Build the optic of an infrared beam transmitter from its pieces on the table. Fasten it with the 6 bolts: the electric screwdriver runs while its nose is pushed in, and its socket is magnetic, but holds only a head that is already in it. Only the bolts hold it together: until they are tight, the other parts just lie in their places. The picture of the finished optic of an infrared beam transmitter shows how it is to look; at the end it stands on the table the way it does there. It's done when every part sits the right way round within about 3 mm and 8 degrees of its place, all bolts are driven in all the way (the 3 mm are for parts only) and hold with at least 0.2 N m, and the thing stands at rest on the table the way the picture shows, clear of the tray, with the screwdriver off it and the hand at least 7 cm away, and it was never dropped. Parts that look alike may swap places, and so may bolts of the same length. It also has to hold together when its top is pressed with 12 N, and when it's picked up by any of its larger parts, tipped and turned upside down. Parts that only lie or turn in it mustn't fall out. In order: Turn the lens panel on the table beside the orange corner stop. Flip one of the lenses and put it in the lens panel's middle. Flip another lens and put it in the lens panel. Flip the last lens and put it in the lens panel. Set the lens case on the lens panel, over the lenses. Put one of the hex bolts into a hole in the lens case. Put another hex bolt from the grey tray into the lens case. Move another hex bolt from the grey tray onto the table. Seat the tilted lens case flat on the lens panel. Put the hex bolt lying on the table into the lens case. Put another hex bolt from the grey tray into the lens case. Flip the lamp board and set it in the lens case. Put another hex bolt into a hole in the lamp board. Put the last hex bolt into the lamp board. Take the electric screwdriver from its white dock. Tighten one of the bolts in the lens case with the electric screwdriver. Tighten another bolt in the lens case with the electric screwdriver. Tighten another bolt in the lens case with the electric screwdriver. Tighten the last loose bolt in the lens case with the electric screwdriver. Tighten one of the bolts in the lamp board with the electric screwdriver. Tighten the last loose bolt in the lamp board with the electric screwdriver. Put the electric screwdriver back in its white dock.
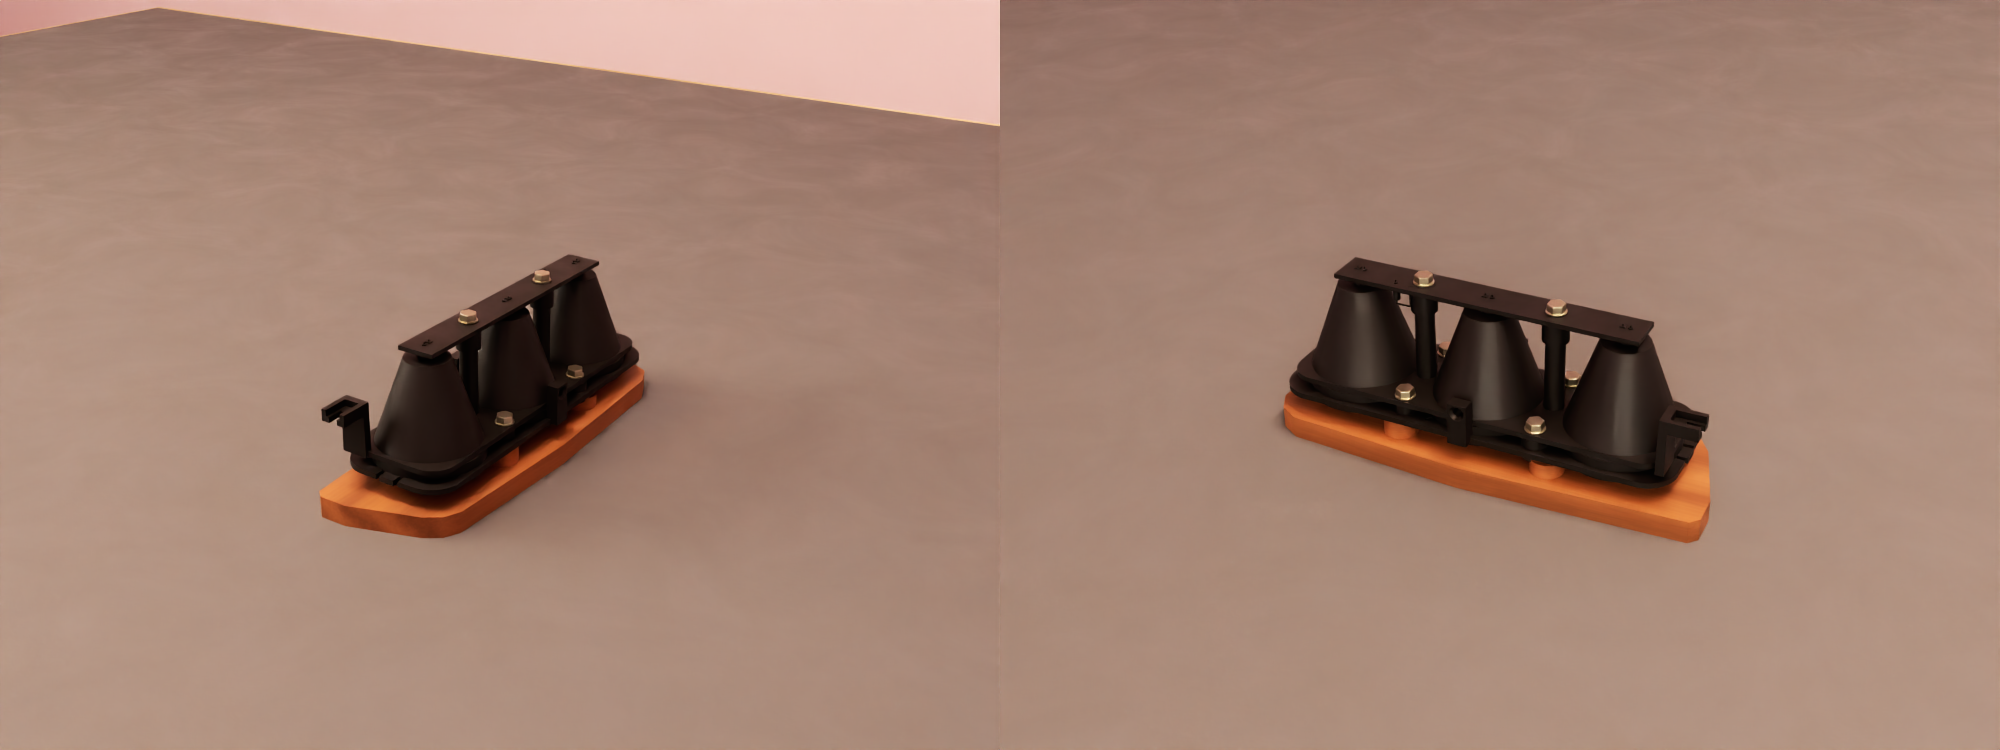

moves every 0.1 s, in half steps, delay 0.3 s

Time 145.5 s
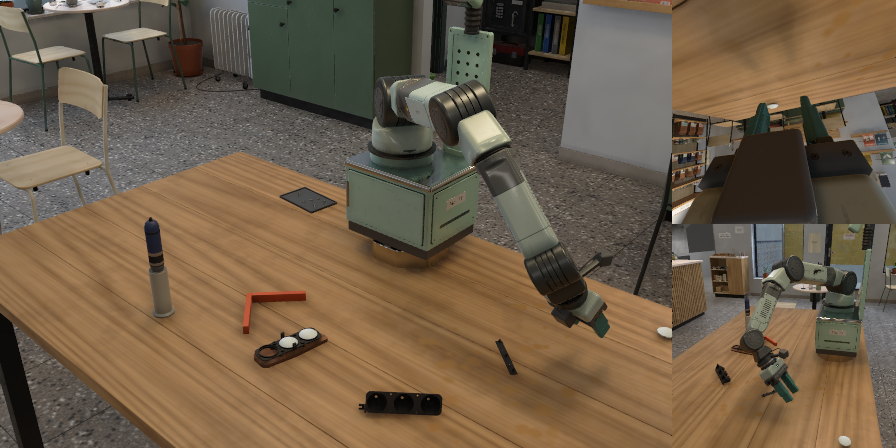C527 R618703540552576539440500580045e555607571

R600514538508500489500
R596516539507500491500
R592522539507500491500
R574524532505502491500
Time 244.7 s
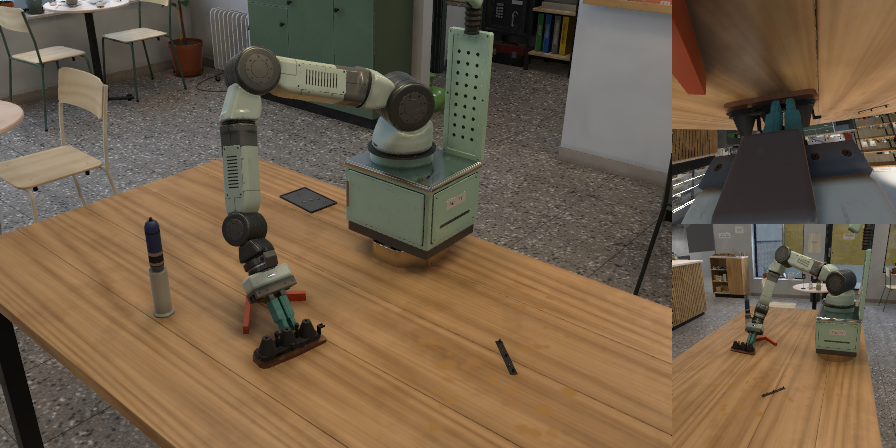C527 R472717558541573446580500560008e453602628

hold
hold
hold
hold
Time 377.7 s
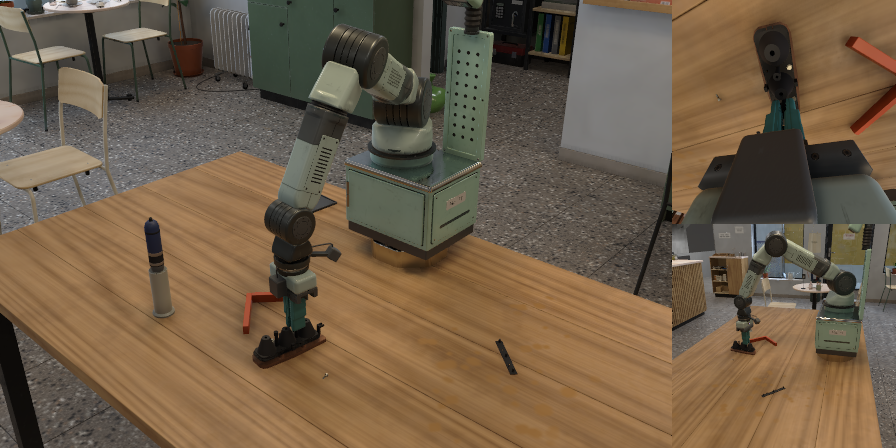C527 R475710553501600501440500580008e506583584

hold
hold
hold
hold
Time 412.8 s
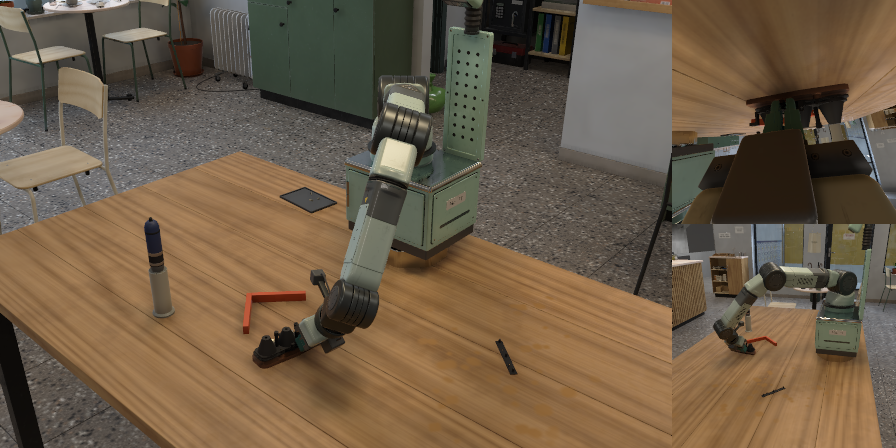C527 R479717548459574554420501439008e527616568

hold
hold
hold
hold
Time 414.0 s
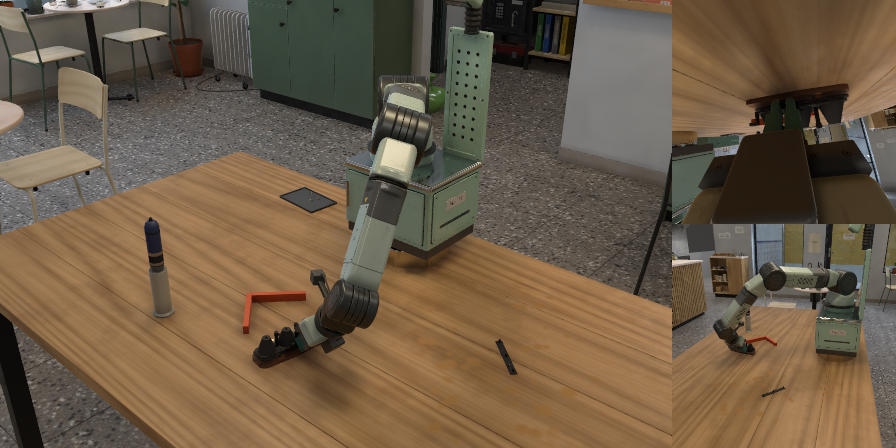C527 R479717548459574554420501440008e527616568

hold
hold
hold
hold
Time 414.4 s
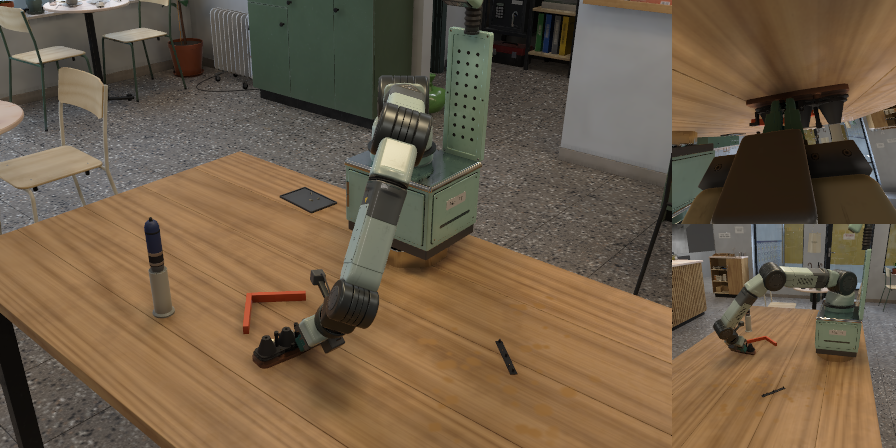C527 R479717548459574554420501439008e527616568

hold
hold
hold
hold
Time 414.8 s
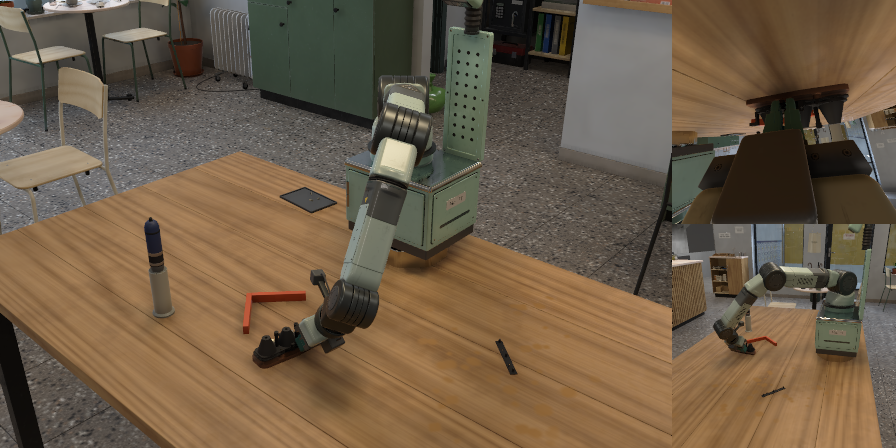C527 R479717548459574554420501439008e527616568

hold
hold
hold
hold
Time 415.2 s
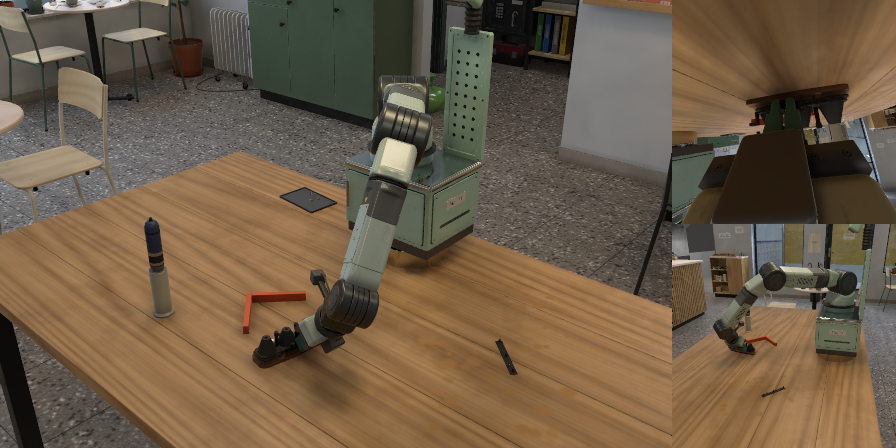C527 R479717548459574554420501439008e527616568

hold
hold
hold
hold
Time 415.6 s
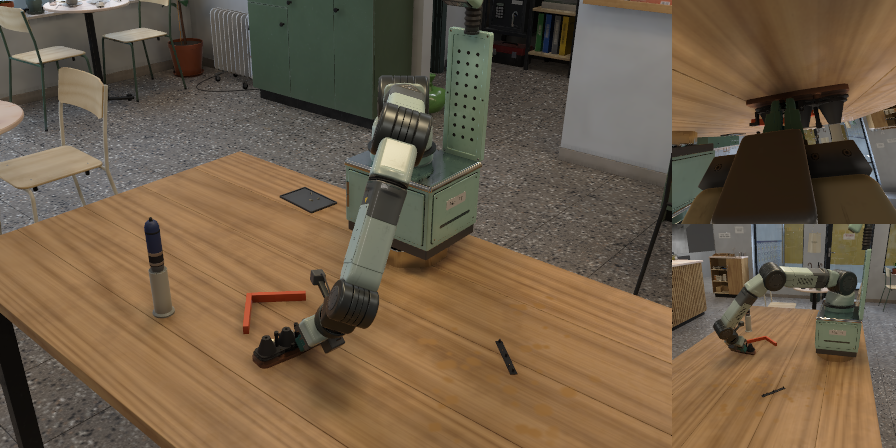C527 R479717548459574554420501439008e527616568

hold
hold
hold
hold
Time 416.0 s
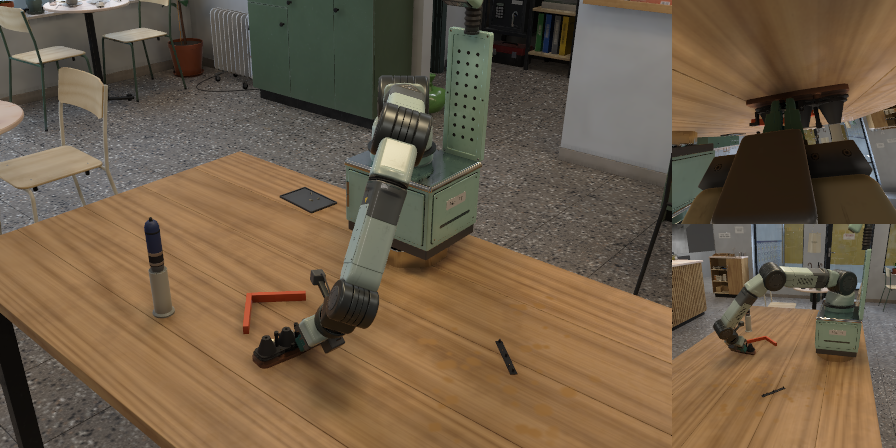C527 R479717548459574554420501439008e527616568

hold
hold
hold
hold
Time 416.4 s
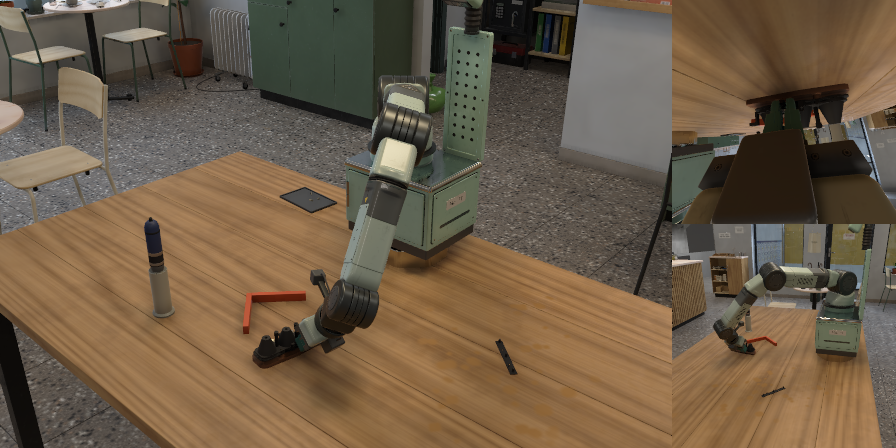C527 R479717548459574554420501439008e527616568

hold
hold
hold
hold
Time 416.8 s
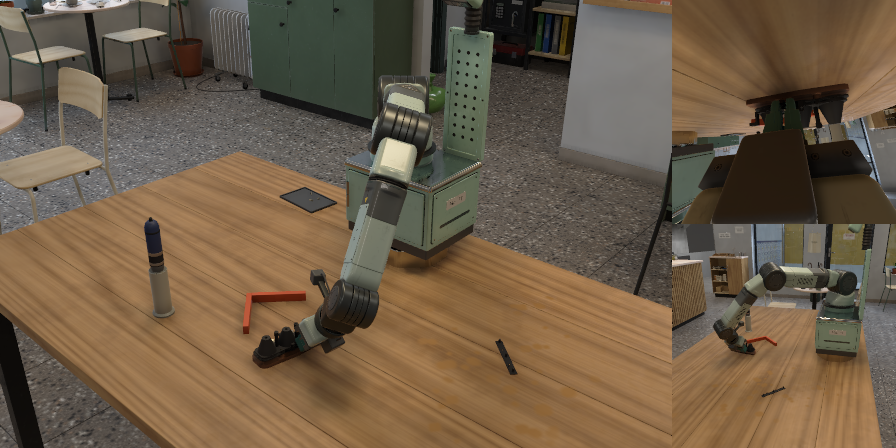C527 R479717548459574554420501439008e527616568

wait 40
R500498500
R502494498
R505486495
R505478493
R503464496498502502500
R497450504496506503500
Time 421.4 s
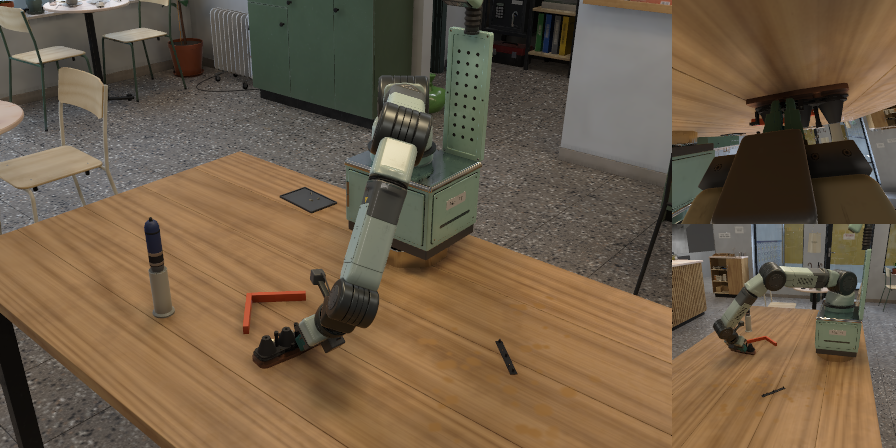C527 R479717548459574554420501440008e527615568

R485436518493512507500
R473430535489516509500
R461430553484524512500
R450438568482530516500
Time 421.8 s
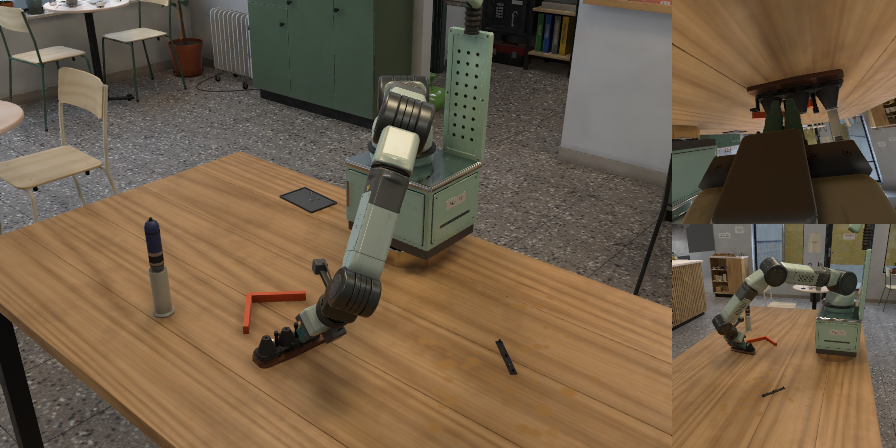C527 R480709547459574554419499441008e528609569

R445446581477536519500e494426531
R446454588477538519500
R443460595475542521500
R444468597475542521505
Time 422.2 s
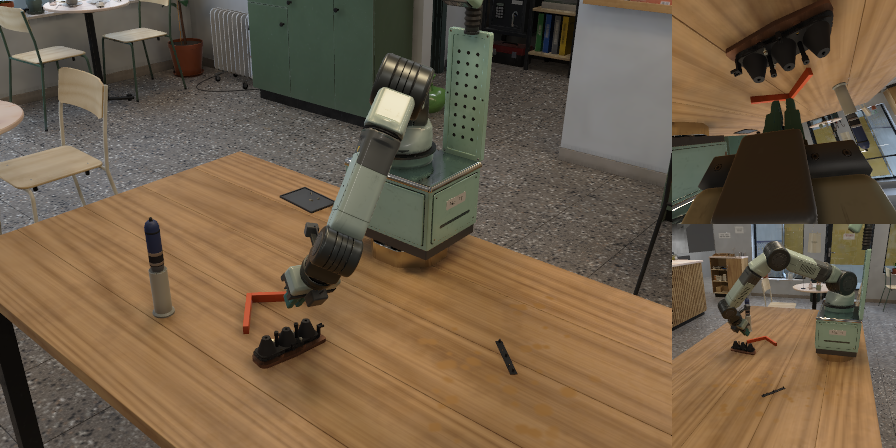C527 R474697555461576552413488453008e527592574

R448472600475544521500
R452476602475546521500
R455480607475548521500
R459482610475550521500
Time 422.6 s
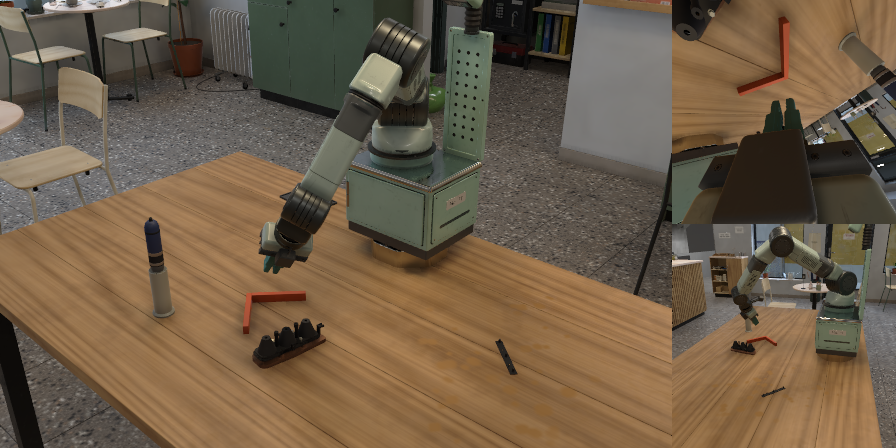C527 R461687576465580549407467486008e524580581

R463484612475552519500e474472529
R467486609475550519500
R473490613475552521500
R479494614475554519500
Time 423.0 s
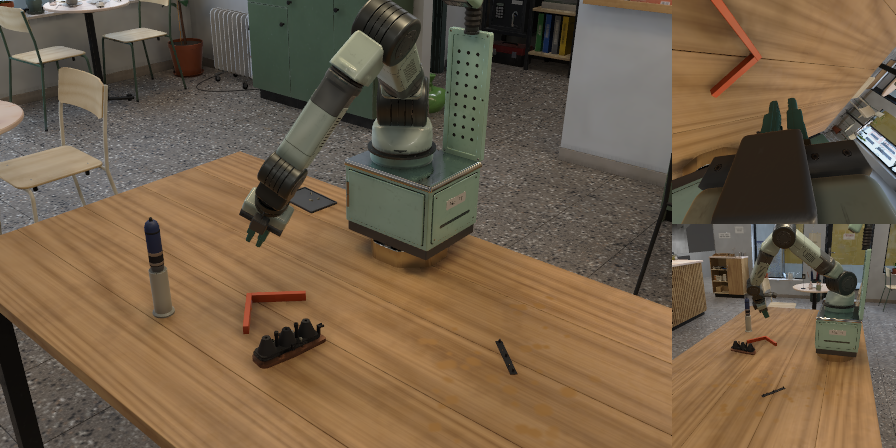C527 R451683598469583545415454525013e520571588

R484494617477556519500
R490496616478554517500
R498500621478556517500
R502502619478558517500
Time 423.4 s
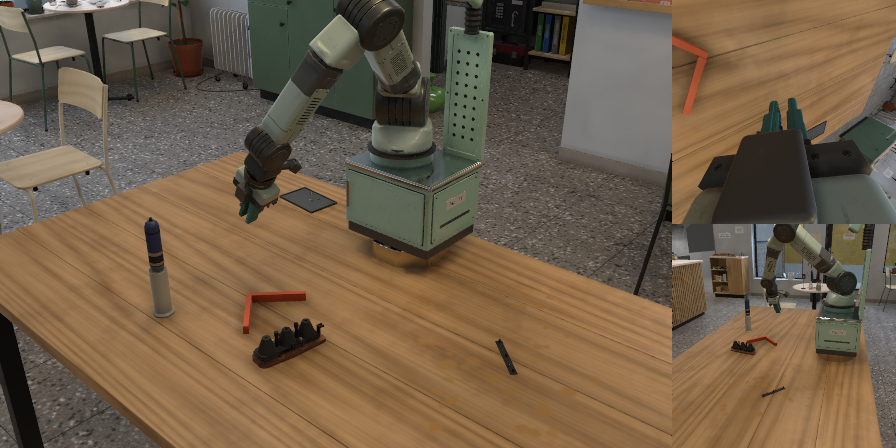C527 R446681622473587541438452562013e512566595

R508504620480558515500
R514506617480556515500
R522510620482558514500
R529514617482558514500
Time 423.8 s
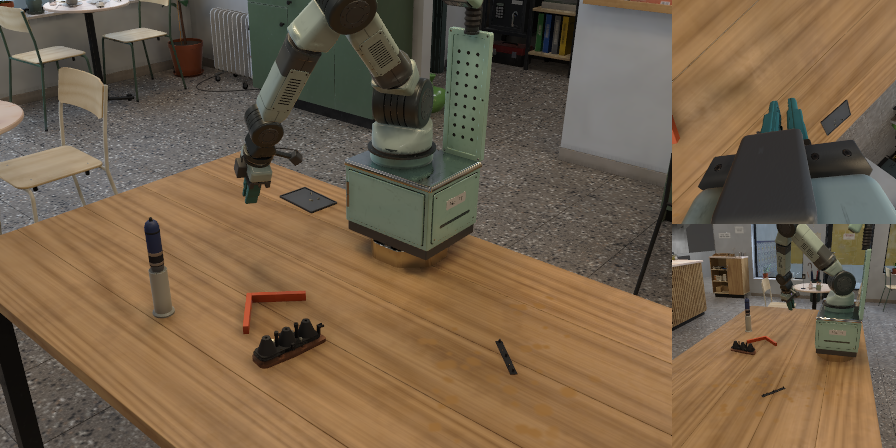C527 R445681646478590536475459588013e500560607

R533516613482556512500
R537518612484556512500
R544520609485554510500
R548524605485554510500
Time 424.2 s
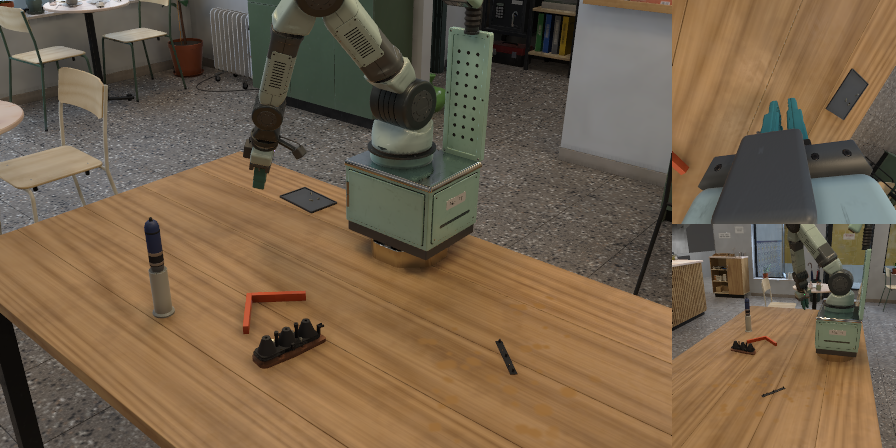C527 R449683670482593532516471594013e487556627

R552528606487554510500
R553532602489552509500
R557536599489550507500
R560542597489550507500
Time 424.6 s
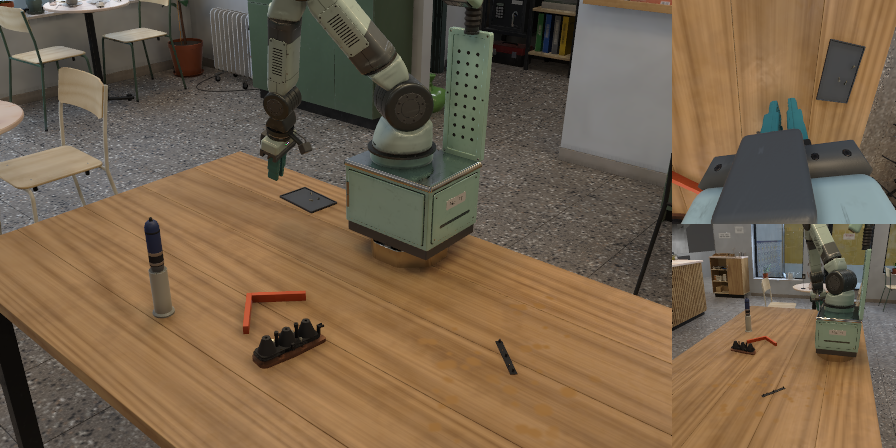C527 R457687693486595527554484583013e480554655

R560552591489548507500
R558560582491544505500
R549564567494536503500
R541564554494528503500
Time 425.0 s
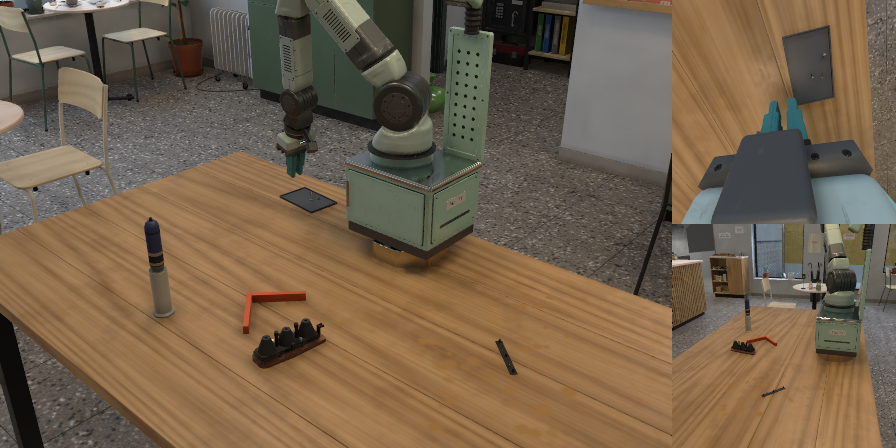C527 R469695713490597524581494559013e481558684

R529556536496520503500
R521550525498512502500
R510536513500506500500
R505520507500504500500
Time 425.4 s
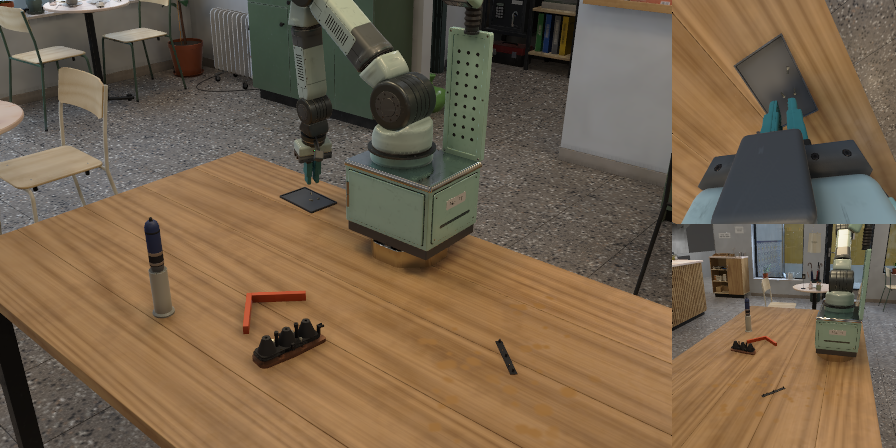C527 R478706726494598521593498537013e484569707

R502508502
hold
hold
hold
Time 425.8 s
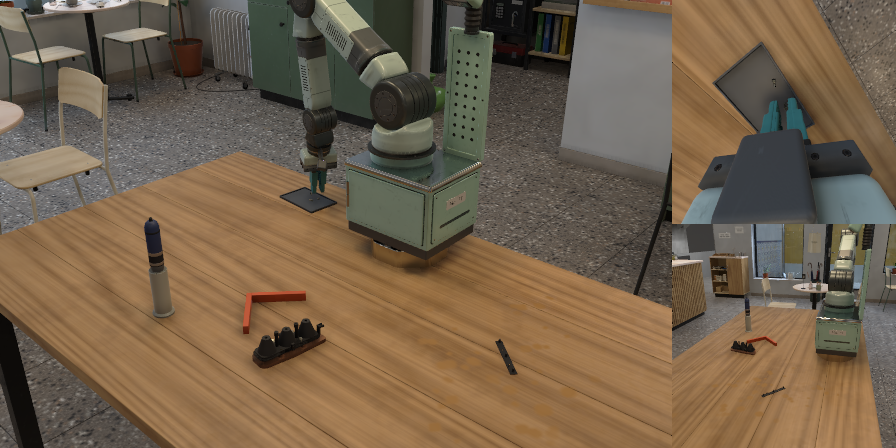C527 R482715731494598519596500529013e484577715

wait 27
R500500500502500500500
R500502500510498503500
R500504498521498507500
R500508498539498513500
R500510498550498517500
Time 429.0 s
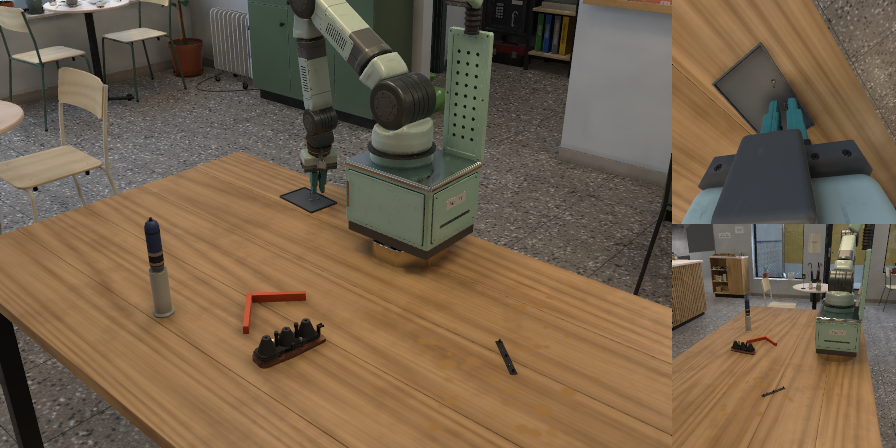C527 R482716731494598520596500529013e484577715

R500510498554498517500
R500510498550498515500
R500510498539498511500
R500508500525498507500
